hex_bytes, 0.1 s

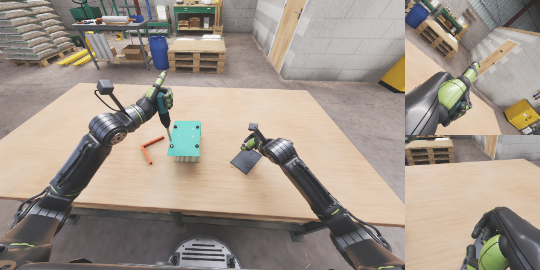R 185 498 405, -48 83 30, 55 2 84, 5, tips 18 33 106, 18 61 108, 6 44 74, -10 40 66, -21 39 59. L -72 244 403, 96 6 27, 27 0 -96, 0, tips 65 -96 79, 22 -35 69, 5 -33 71, -11 -32 71, -29 -47 78. Base. Head 2 47. Camera 1369, 0 73 68, 100 0 0

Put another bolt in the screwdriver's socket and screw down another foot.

7D382781478B7C58B2F40800800800800800800800800800800800800800800800800800800800800800FFF800800800800800800800800800800800800800800800800800800800800
